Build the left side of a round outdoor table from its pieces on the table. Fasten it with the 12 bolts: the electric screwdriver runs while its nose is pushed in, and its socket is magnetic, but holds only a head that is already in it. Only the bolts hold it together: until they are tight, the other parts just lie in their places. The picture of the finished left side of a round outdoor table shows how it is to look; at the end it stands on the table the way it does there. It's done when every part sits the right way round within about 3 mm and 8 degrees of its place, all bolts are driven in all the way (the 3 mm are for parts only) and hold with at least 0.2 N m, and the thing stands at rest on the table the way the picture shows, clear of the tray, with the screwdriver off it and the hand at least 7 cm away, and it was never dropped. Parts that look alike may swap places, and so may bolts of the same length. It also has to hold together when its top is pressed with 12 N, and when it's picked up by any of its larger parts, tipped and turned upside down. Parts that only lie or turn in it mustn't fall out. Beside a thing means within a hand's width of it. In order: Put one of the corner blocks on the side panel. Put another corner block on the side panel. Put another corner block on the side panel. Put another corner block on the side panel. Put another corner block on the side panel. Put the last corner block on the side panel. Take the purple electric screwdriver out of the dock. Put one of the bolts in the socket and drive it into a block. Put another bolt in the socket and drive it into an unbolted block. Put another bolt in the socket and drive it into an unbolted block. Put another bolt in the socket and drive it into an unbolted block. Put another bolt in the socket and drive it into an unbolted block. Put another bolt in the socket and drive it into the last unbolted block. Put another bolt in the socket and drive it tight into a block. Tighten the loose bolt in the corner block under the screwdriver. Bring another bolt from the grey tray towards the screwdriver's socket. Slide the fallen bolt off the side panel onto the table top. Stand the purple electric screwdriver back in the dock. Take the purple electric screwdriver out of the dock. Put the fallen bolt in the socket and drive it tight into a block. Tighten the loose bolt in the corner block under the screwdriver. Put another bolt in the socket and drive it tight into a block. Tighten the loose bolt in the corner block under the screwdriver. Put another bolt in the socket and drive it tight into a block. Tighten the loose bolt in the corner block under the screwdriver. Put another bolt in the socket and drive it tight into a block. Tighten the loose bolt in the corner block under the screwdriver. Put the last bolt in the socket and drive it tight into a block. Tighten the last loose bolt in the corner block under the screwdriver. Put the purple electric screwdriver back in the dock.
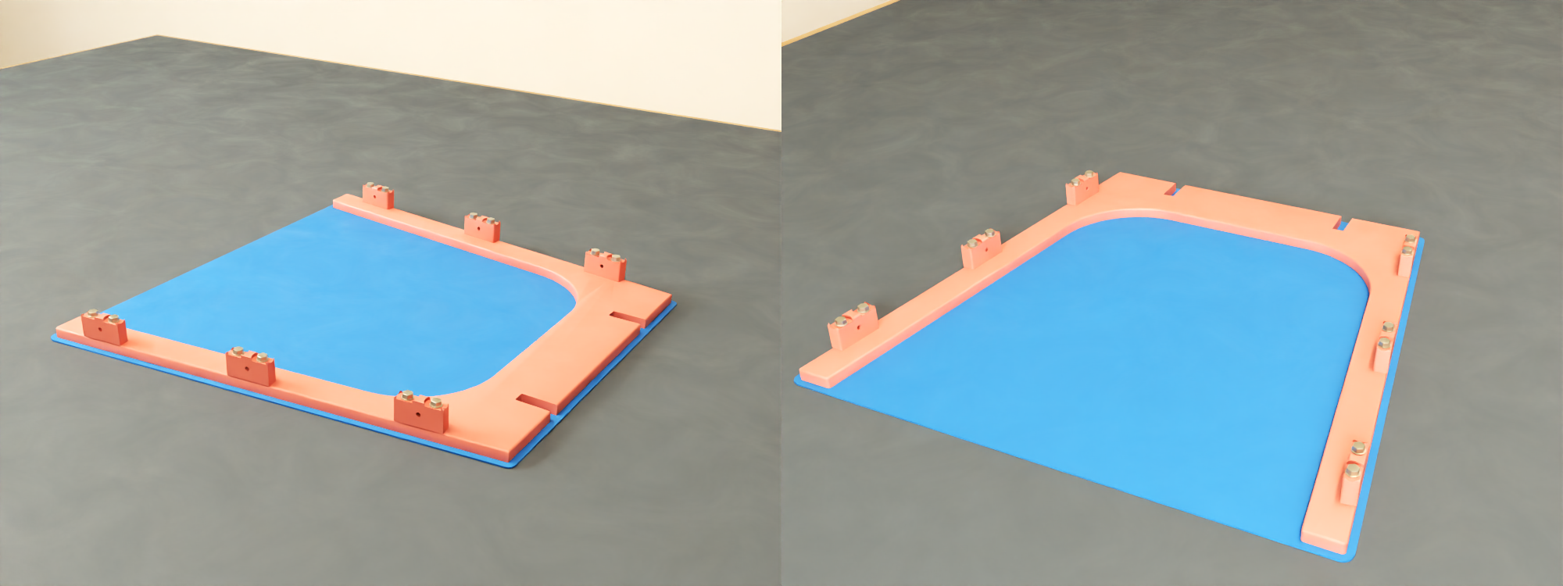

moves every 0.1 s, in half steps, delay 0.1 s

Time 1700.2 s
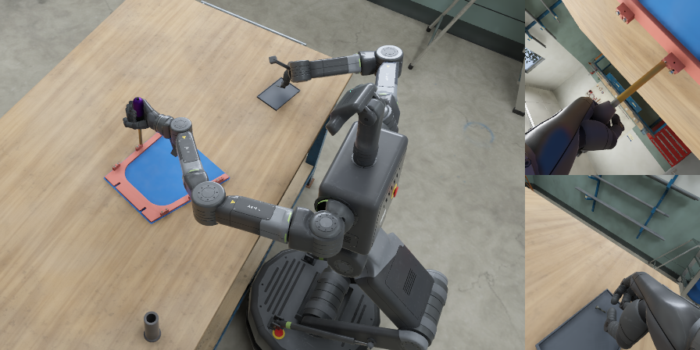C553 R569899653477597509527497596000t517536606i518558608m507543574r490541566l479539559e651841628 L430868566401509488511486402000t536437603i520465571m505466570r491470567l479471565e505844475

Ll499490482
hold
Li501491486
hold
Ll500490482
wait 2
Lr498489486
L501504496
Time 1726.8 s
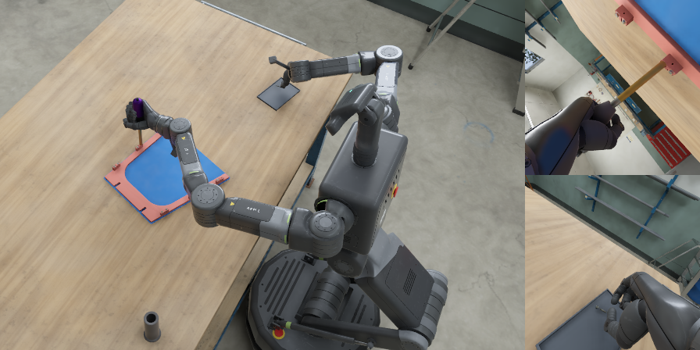C553 R569899653477597509527497596000t517536606i518558608m507543574r490541566l479539559e651841628 L430868566401510488510486402000t536437603i520465571m505466571r491470566l479471565e506846475

L501514496499500504500
L501514496
L501508496r498487490
L501500496500500500500
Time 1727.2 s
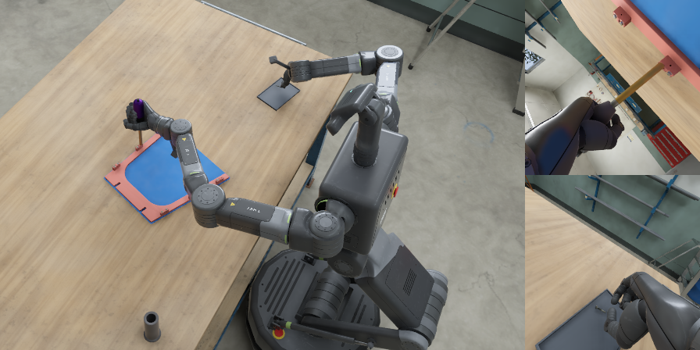C553 R569899653477597509527497596000t517536606i518558608m507543574r490541566l479539559e651841628 L431869566401509488511486402000t536437603i520465571m505466571r491471566l479471564e506847475

L500494497
L500494497500502500500
hold
L501506496500500503500m501491487
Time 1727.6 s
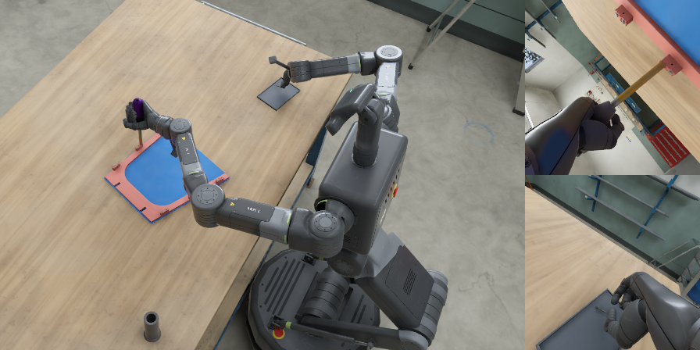C553 R569899653477597509527497596000t517536606i518558608m507543574r490541566l479539559e651841628 L430868566401510488511486402000t536437603i520465571m505466571r491470566l479471565e506846475

L502514494499500504500
hold
hold
L499504494499496502500m500491487e502498507
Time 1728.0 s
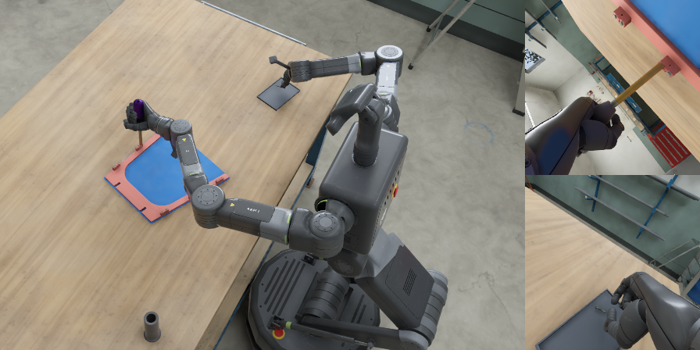C553 R569899653477597509527497596000t517536606i518558608m507543574r490541566l479539559e651841628 L431869566401509488511486402000t536437603i520465571m506466571r491471566l479471564e506847475

L499498494499494502500
L501494496499494502500
L503494497500496500500
L503492497
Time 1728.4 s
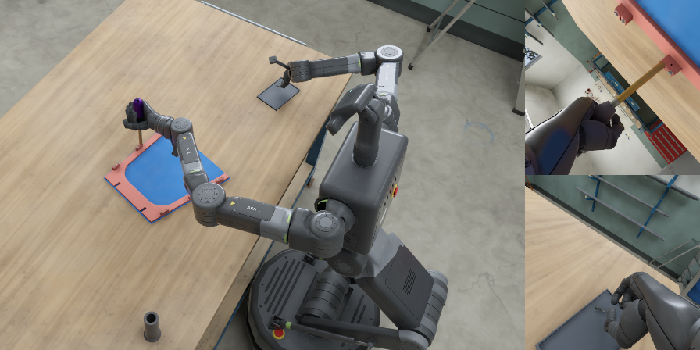C553 R569899653477597509527497596000t517536606i518558608m507543574r490541566l479539559e651841628 L431869565402510485513486402000t536437603i520465571m506466571r491470566l479471565e506846476

L503490497500500500500
L501488498
L501484498
L503482497
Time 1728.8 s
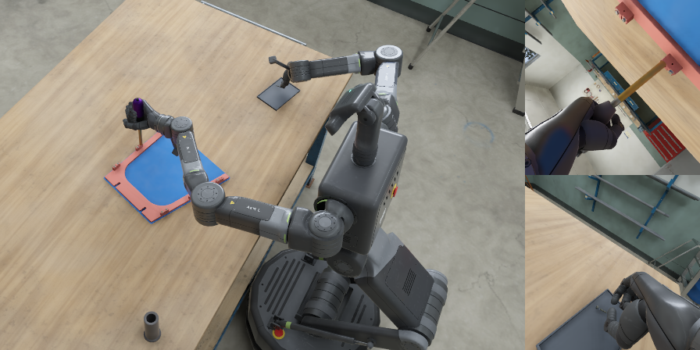C553 R569900653477597509527497596000t517536606i518558608m507543574r490541566l479539559e651841628 L431868565402510484514486402000t536437603i520465571m506466571r491470566l479471565e506846476

Li502492486
hold
Lm499491486r498488490
hold
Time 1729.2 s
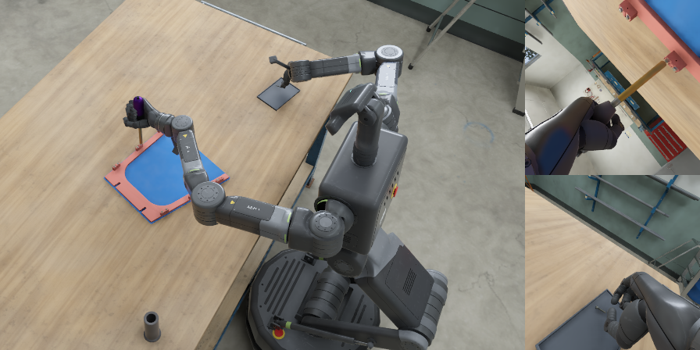C553 R569899653477597509527497596000t517536606i518558608m507543574r490541566l479539559e651841628 L431866565402509484514486402000t536437603i520464571m506466571r491470566l479471565e506845475

hold
hold
hold
hold
Lm500491486
hold
hold
hold
Li501492485r499488489
hold
hold
hold
hold
hold
hold
hold
hold
hold
Lr498487490
hold
Lm501491486
hold
hold
Lm500491486
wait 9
Lr499488490
Lm499491486
hold
hold
hold
hold
hold
Lm500491486
hold
hold
hold
hold
hold
Ll501490481
hold
hold
hold
Lr498488489
Ll500490482
hold
hold
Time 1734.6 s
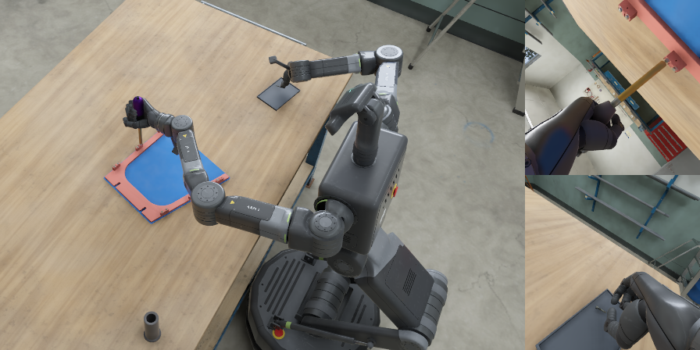C553 R569899653477597509527497596000t517536606i518558608m507543574r490541566l479539559e651841628 L431866565402509484514486402000t536437603i520464571m506466571r491471566l479471565e506845475

hold
hold
hold
hold
hold
Lm501491486l499490482
Lr498488490
hold
hold
hold
Lm500491486
hold
hold
hold
Ll500490482
hold
hold
Lm499491486r499487490
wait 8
Lm500491486
hold
hold
R500500497
R494506498
R490512500500502500500
R489516501
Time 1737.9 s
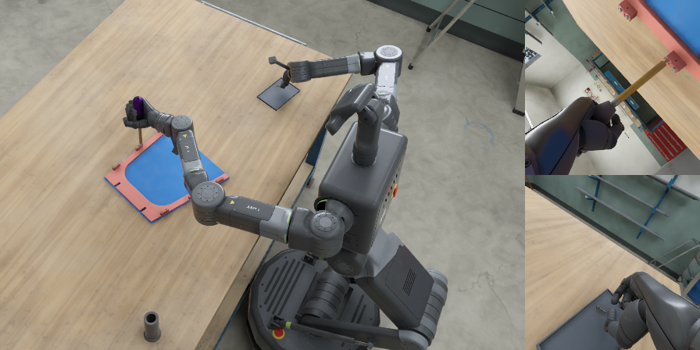C553 R569900653477597509527497596000t517536606i518558608m507543574r490541566l479539559e651841628 L431866565402509484514486402000t536437603i520464571m505466571r491470566l479471565e506845475

R489514501
R492510501
R496504499502502501500 Lr498488489
R500502497
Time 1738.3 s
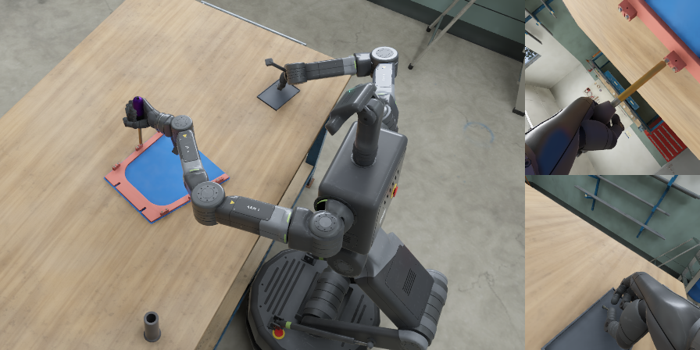C553 R567903654478597509528498596000t517536606i518558608m507543574r490541566l479539559e648843628 L431866565402510484514486402000t536437603i520464571m505466571r491470566l479471565e506845475

R500502497 Ll500490481
R501506498
R501508498 Lm501491486
R503510497
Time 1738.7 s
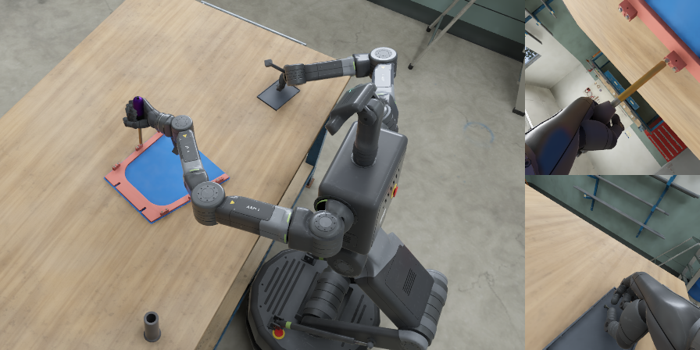C553 R566905654477597510529497596000t517536606i518558608m507543574r490541566l479539559e647844628 L431866565402509484514486402000t536437603i520465571m505466571r491471566l479471564e506845475

R501510496
R501510496
R501510498500500500500
R501510498 Lm500491486
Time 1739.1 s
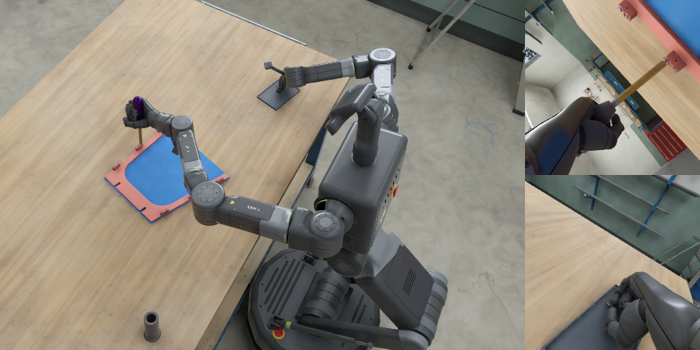C553 R566907654477597510529497596000t517536606i518558608m507543574r490541566l479539559e647845628 L431866565402509484514486402000t536437603i520465571m506466571r491471566l479471564e506845475

R501512498t500499501 Lr498487490
R501516498
Rt500499501i500499500
R503516500t501503500i501496499m500500498r500500498l500500499
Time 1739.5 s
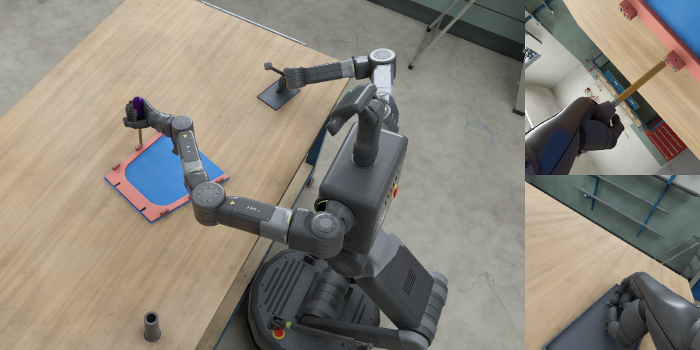C553 R566908654477597510529497596000t517537605i519558607m507543574r490541566l479539559e647845628 L431866565402509484514486402000t536437603i520464571m506466571r491470566l479471564e506845476

Rt501507498i501493497m500500497r500500497l500500497
R503516497t501509497i501491496m500500497l501500497 Lm499491486
Rt501510496i502491496m500500497r500500497
Rt501508497m500500497r500500497l501501498
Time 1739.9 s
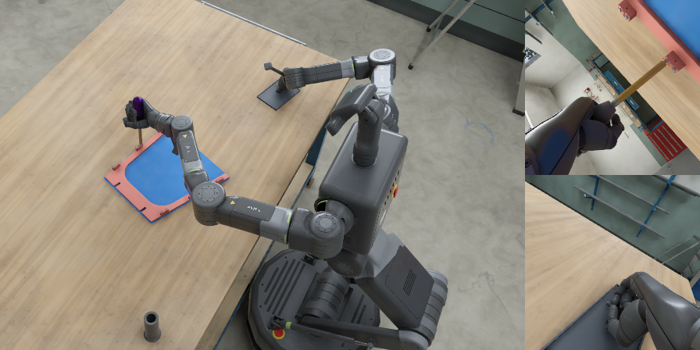C553 R566908654477597510529497596000t518540603i519554605m507543572r490541564l479539557e647845628 L431867565402510484514486402000t536437603i520464571m506466571r491470566l479471564e506845476

Rt501512494i501489494m500500497l500500498 Lr499488490
Rt501513494i497489493m500500497r500500497l500500498
Ri497488493m500500497l500500498
Rt503513493i501487492m500500497r500500497l500501498
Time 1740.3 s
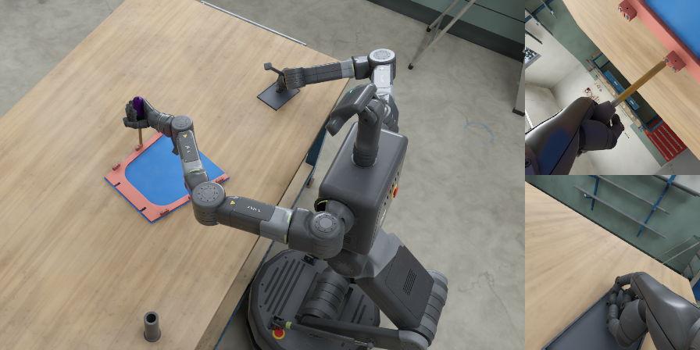C553 R566908654476597510529497596000t518541603i521554605m507543568r490540561l479539555e647845628 L431866565402510484514486402000t536437603i520464571m505466571r491470566l479471564e506845476

Ri502487493m500500497l500501498
Ri503487493r500501498l500501498
Rm500501498 Lm500492486
Rr499501499l500501499
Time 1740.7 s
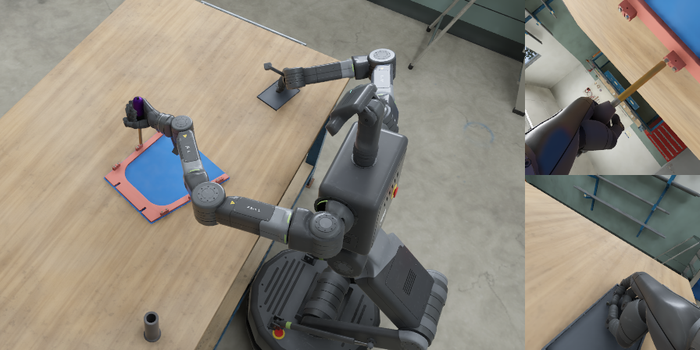C553 R566908654477597510529497596000t518541603i520554605m507543564r490541558l479540552e647845628 L431866565402509484514486402000t536437603i520464571m505466571r491470566l479471564e506845476

Rt503514493r499501499
Rm500501499l500501499
Rr500501499
Rr500501499
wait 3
R504510495
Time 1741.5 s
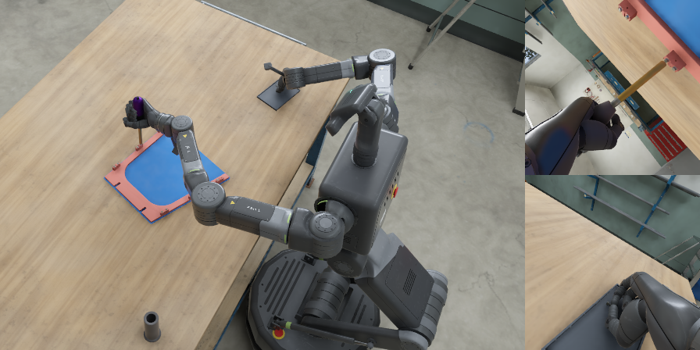C553 R566908654477597510529497596000t518541603i519554605m507545563r490543556l478542551e647845628 L431866565402509484514486402000t536437603i520464571m505466571r491470566l479471564e506845476

R504500495 Lm501491486
R503492497i503487492
R501482496
R501476496t503514491
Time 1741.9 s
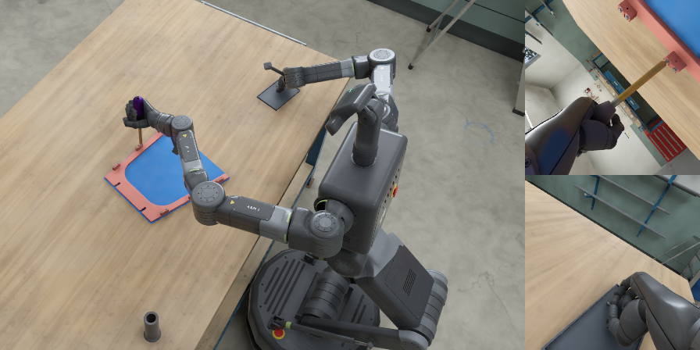C553 R566908654477597509529497596000t518541604i519554606m507545563r490543556l478542551e647845628 L431867565402509484514486402000t536437603i520464571m506466571r491470566l479471564e506845476

R501474496 Ll500490482
R500482497
R500490497 Lm500492486
hold
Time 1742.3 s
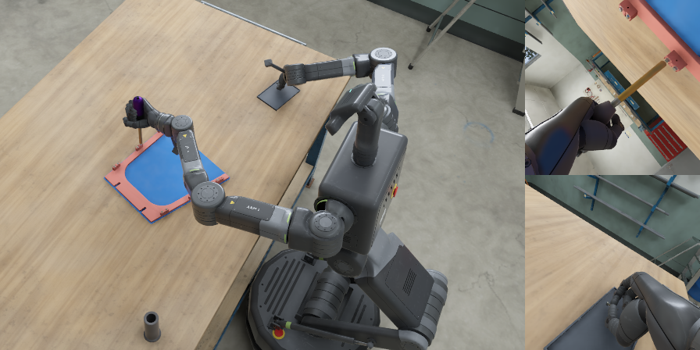C553 R566904654477597510529497596000t518541604i519554607m507545563r490543556l478542551e647844628 L431866565402509484514486402000t536437603i520464571m506466571r491470566l479471565e506845475

hold
Lm499491486r498488490
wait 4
Rt502514491
hold
hold
R501490498
R503480500 Lm500491486
R498466493499496502500
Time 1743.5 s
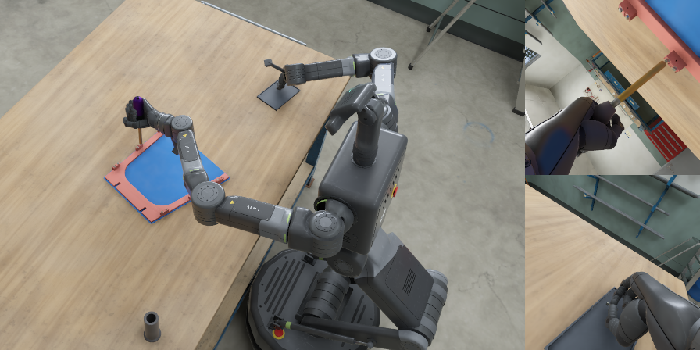C553 R566904654477597509529497596000t518541604i519554607m507545563r490543556l478542551e647844628 L431866565402509484514486402000t536437603i520464571m505466571r491470566l479471565e506845475

R488458477495488503500
R473458454488476508500
R458464432483464515500
R450474418480456518500
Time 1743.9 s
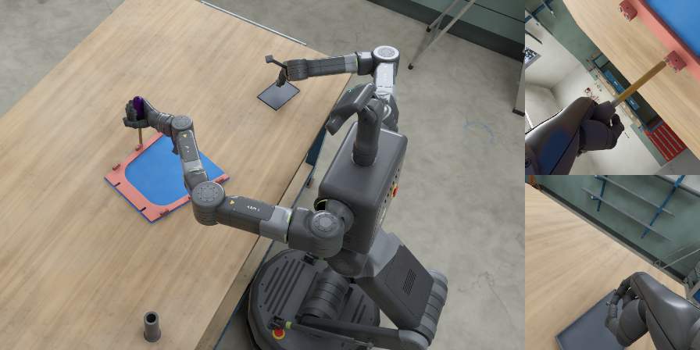C553 R564898651475597506524500597000t518541604i519554607m507545563r490543556l478542551e649842628 L431866565402509484514486402000t536437603i520464571m505466571r491470566l479471565e506845475

R446480415479454516500
R444484413479452516500 L503490497i502492485
R441486414478452518500 L501478496
R443486415476452519500 L508464491503498497500
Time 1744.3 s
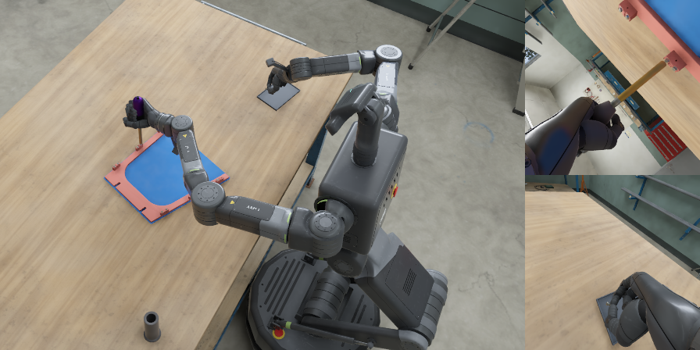C553 R552893633466592481489516598000t518541605i519554607m507545563r490543556l478542551e650841628 L431866565402509484514486402000t536437603i520464571m505466571r491470566l479471565e506845475

R444482413476452519500e483502505 L523452485509498495500
R443480412478452518500 L547450474518496491500m501491486e485482462
R441480411479452519500 L568456458526494487500
R441480411479452519500 L583460449531494484500
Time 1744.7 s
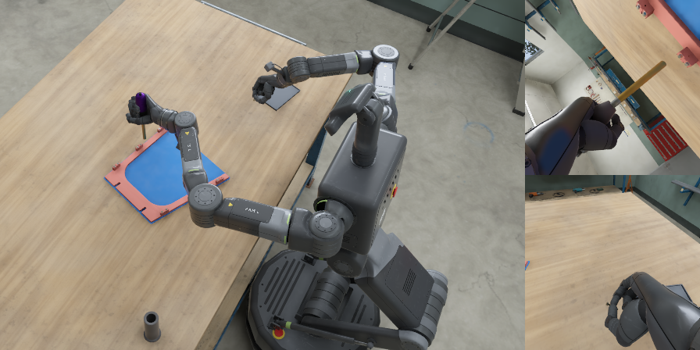C553 R542890617465584459460526588000t518541605i519554607m507545563r490543556l478542551e647842629 L434860564402512484515489402000t536437603i520464571m505466571r491470566l479471565e503842471

R442484409478452518500 L592470441534494481500i501492485
R440484412478452518500 L593472439535492482500e494514441
R440486412478452518500 L593476439535492482500
R441486414478454518500 L592478441534492484500m500491486r499488489
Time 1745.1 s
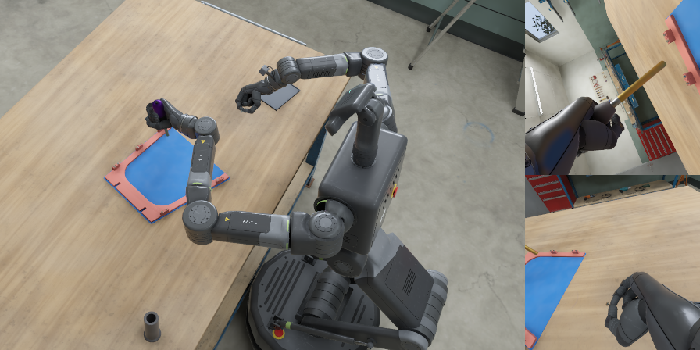C553 R530887598473573437431531565000t518541605i519554607m507545563r490543556l478542551e637847629 L450853554404525484518508402000t536437603i520464571m506466571r491470566l479471565e501844457

R441486411478454518500 L593480439534490484500e502520463
R445486416479456516500 L595480441535490482500
R449486427482460516500 L597482445534492481500m499491486
R458488440486468514500 L588498461530492483500
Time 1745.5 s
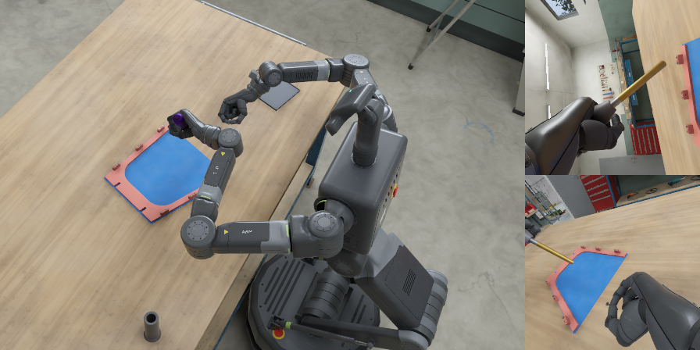C553 R518883579490557419409529531000t518541605i519554607m507545563r490543556l478542551e622854627 L470850541409540488525531408000t536437603i520464571m506466571r491471566l479471565e502848449

R468490453490476510500 L570518490520494488500
R480494468492484506500 L548532514511496493500e508528532
R486496479495490503500 L529534524505498497500
R493496487497496503500 L516526521r498488490
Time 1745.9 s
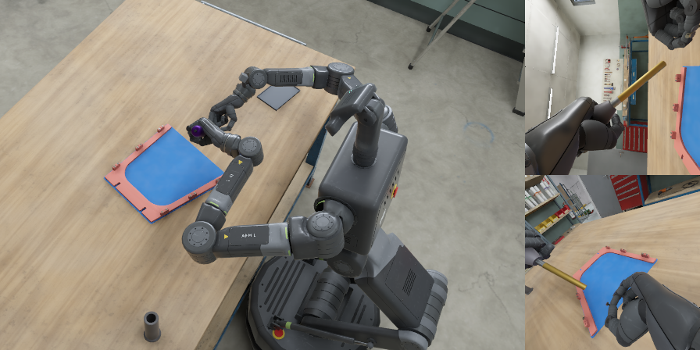C553 R511881569502550413403523511000t518541605i519554607m507545563r490543556l478542551e611860623 L485853538413549492531542415000t536437603i520464571m505466571r491471566l479471565e503854450

R496496492499498502500 L509516515
R499498494 L506508508
L503504503
hold
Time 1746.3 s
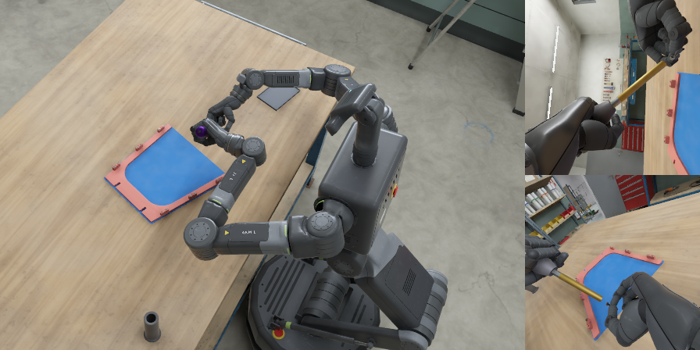C553 R510881567504549413403522508000t518541605i519554607m507545563r490543556l478542551e609861622 L487857542413549492532543415000t536437603i520464571m505466571r491470566l479471565e504856454

L501500498
R500496497
hold
hold
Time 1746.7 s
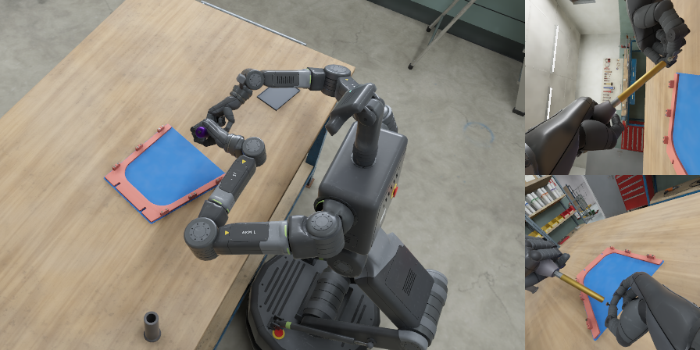C553 R510881567504549413403522508000t518541605i519554607m507545563r490543556l478542551e609861622 L487858542413549492532543415000t536437603i520464571m505466571r491470566l479471565e504857454

R501498498 Lm500491486
hold
Lr499487490
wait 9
L501498496503500500500
L499502494506504499500
L499504492508504499500
hold
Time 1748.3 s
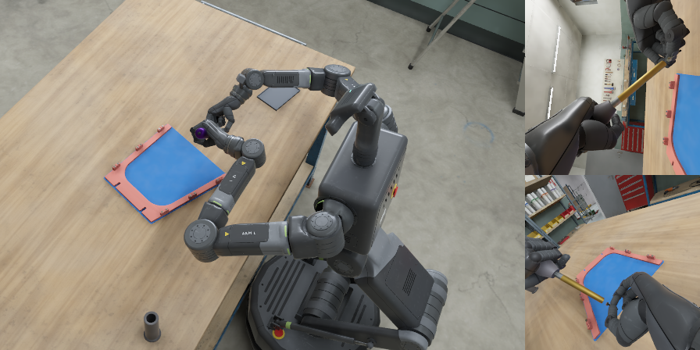C553 R510881567504549413403522508000t518541605i519554607m507545563r490543556l478542551e609861622 L487858542413549494531544416000t536437603i520464571m505466571r491470566l479471565e504857453

L501498498r498488490
L502500501
L503502503
L504502501m501491486
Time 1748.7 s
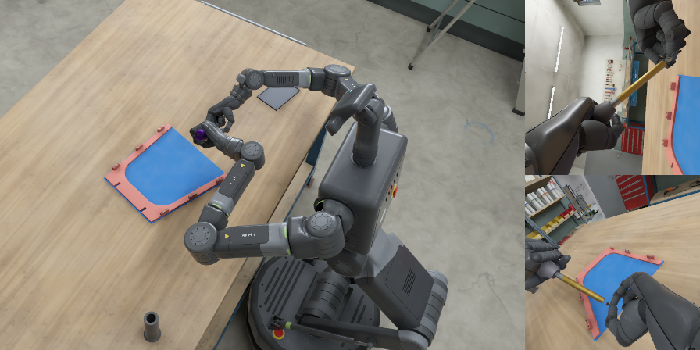C553 R510881567504549413403522508000t518541605i519554607m507545563r490543556l478542551e609861622 L486859542413549495530546417000t536437603i520464571m505466571r491470566l479471565e505858452

Rt502514490 L506500502
hold
L504498501
L502498501
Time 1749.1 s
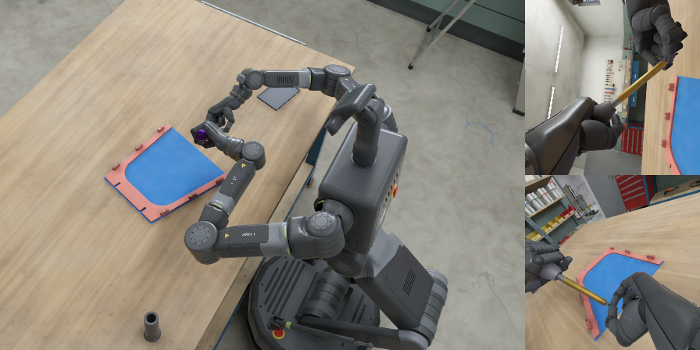C553 R510881567504549413403522508000t518541605i519554607m507545563r490543556l478542551e609861622 L487860542413549495530546417000t536437603i520464571m506466571r491470566l479471565e505859453

L502500501m500491486
hold
hold
L501496496
Lm499491486
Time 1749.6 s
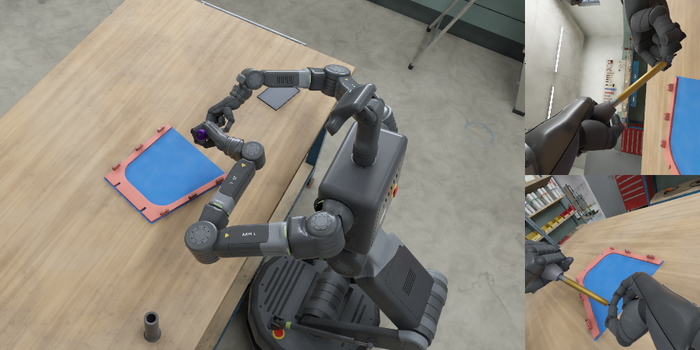C553 R510881567504549413403522508000t518541605i519554607m507545563r490543556l478542551e609861622 L487860543413549495530546416000t536437603i520464571m506466571r491470566l479471565e505859453

L501498496
L503498497
L504498498e497494500
hold
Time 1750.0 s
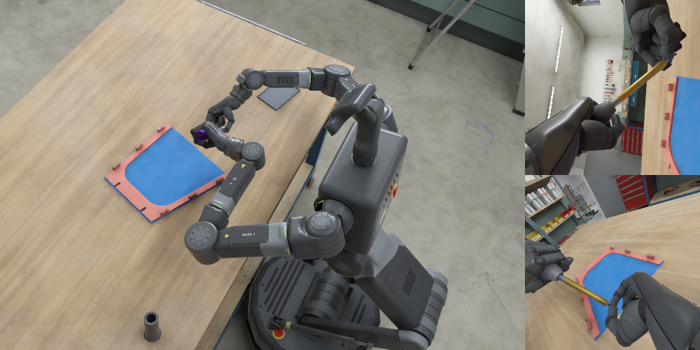C553 R510881567504549413403523508000t518541605i519554607m507545563r490543556l478542551e609861622 L487860542413549496530546417000t536437603i520464571m505466571r491470566l479471565e505859453

L504496498
L504496498
L503496500
hold
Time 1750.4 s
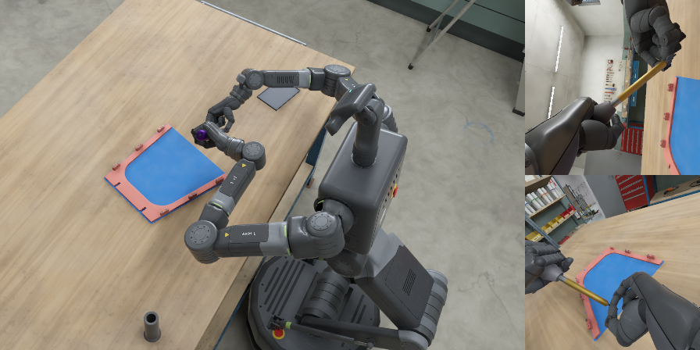C553 R510881567504549413403522508000t518541605i519554607m507545563r490543556l478542551e609862622 L487860543413549495530546417000t536437603i520464571m505466571r491470566l479471565e505859453

L500496500
Lm500491486
hold
hold
hold
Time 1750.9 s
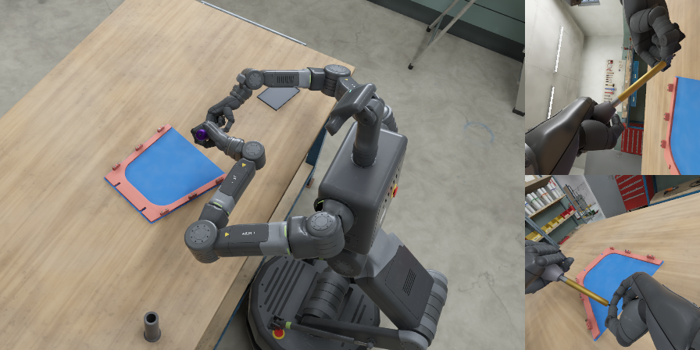C553 R510881567504549413403522508000t518541605i519554607m507545562r490543556l478542551e609861622 L487860543413549495530546416000t536437603i520464571m505466571r491470566l479471565e505859453

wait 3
Lr499488490
hold
L503498497
hold
hold
L501496498
Lm501491486
hold
Rt501512492i502489493
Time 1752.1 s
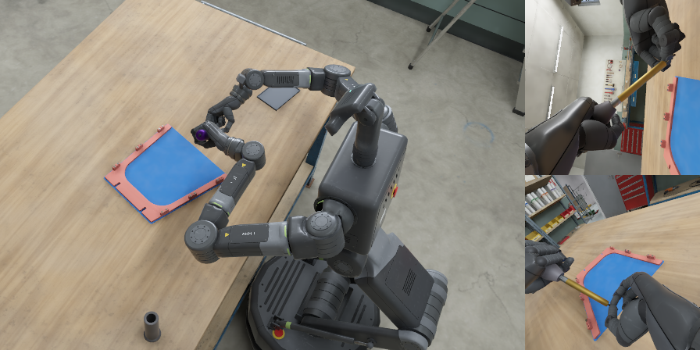C553 R510881567504549413403523508000t518541605i519554607m507545563r490543556l478542551e609861622 L487861543413549495530546416000t536437603i520464571m506466571r491470566l479471565e505859453

Rt500505497i501495497
Rt500499500i499500500
Ri500501500 Lm500491486
Rt500498500i500502500
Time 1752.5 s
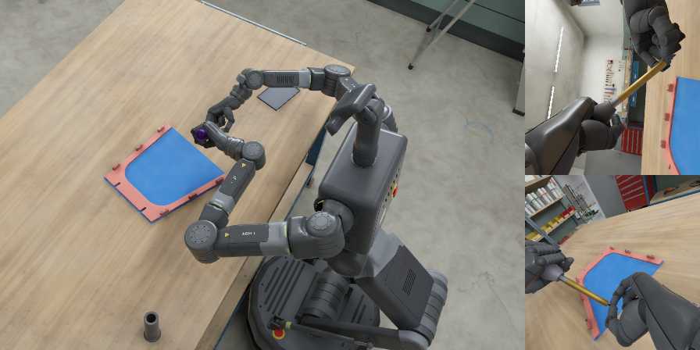C553 R510881567504549413403523508000t518541605i519554607m507545563r490543556l478542551e609861622 L487861543413549495530546416000t536437603i520464571m506466571r491470566l479471565e505859453

Rt500497500i500503500
Rt500495500i499505500m500500501r500500501l500500501
Rt500495501i499504501m500499505r500500503l500498504 Lm499491486
Ri499503501m500498507r500499504l501497504
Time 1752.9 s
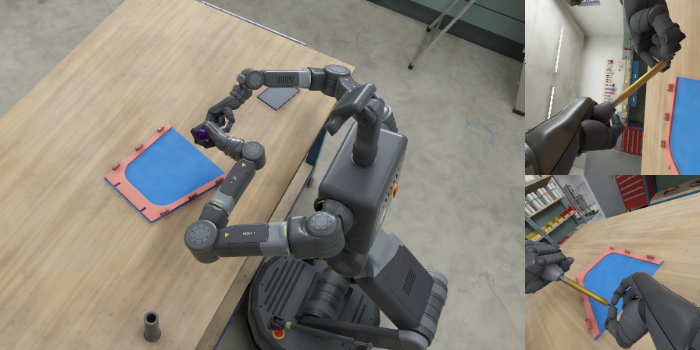C553 R510881567504549413403522508000t518538605i519557607m507545563r490543556l478542551e609861622 L487860543413549496530546416000t536437603i520464571m506466571r491470566l479471565e505859453

Rm500498508r500498507l500499504
Rt500499501i500501500m499500506r500499504l500500502
Ri500501500m499500505r500501503l500500502
Rm500500502r500500502 Lr498488490
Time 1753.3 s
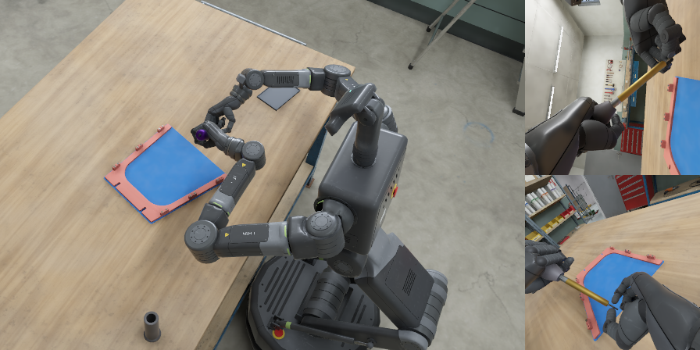C553 R510881567504549413403522508002t518534606i518560608m507543571r490541563l478540555e609861622 L487861543413549495530546417000t536437603i520464571m505466571r491470566l479471565e505859453

Rm500500502r500500502l500500502
Rl500500502
Rr500500501
Rr500499501l501500502
hold
Rr500499501 Lm500491486
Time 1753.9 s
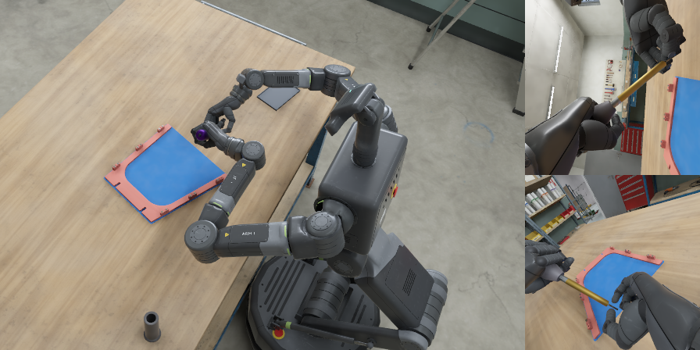C553 R510881567504549413403522508003t518534606i518561608m506543574r490540566l479539559e609861622 L487861543413549495530546417000t536437603i520464571m505466571r491470566l479471565e505859453

hold
R503498505 L499492492500500500500
R507500516502498501500 L497484485
R518494532507498501500t500501499i500499499 L498474477495502503500
R531482544516498503500t500506497i501494497m500500498r500501498l500500499 L503466474488506506500
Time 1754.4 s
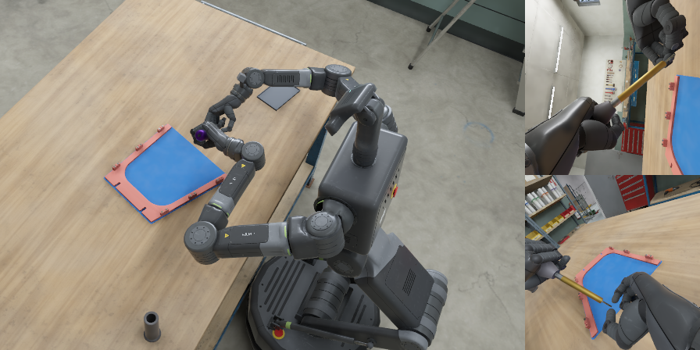C553 R510881569504549413403522508003t518534606i518561608m506543574r490540566l479540559e610861622 L487859541413548495530546416000t536437603i520464571m505466571r491470566l479471565e505858452

R551466555526498506500t501511495i502490495m500500497r500500497l500500497 L512470479476512514500
R568456558535496508500t501513493i502487493m500500497r500500497 L524482489465518521500
R578448563541496510500t501510495i502491496m500500497r500500497 L534496497459522526500e491464492
R579446564542496509500t500506498i501495499m500500497r500500497l501501498 L536500501456524526500
